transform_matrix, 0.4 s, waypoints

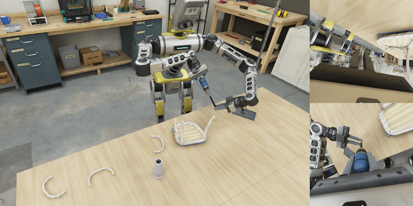R 350 73 262, 36 44 -82, -7 -87 -50, 35. L 414 151 130, -52 -63 -57, 77 -64 0, 13. Base. Camera 1291 -470 907, -78 19 -60, 23 97 2
right matrix: 0.930 -0.070 0.362 0.350 -0.237 -0.865 0.442 0.073 0.282 -0.496 -0.821 0.262; gripper: 0.035
left matrix: 0.367 0.770 -0.522 0.414 0.441 -0.638 -0.631 0.151 -0.819 0.002 -0.574 0.130; gripper: 0.013
base: 0.000 0.000 0.000

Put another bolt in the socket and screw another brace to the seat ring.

right matrix: 0.929 -0.071 0.364 0.351 -0.240 -0.863 0.444 0.073 0.283 -0.499 -0.819 0.263; gripper: 0.025
left matrix: 0.366 0.771 -0.522 0.431 0.441 -0.637 -0.632 0.174 -0.820 0.001 -0.573 0.136
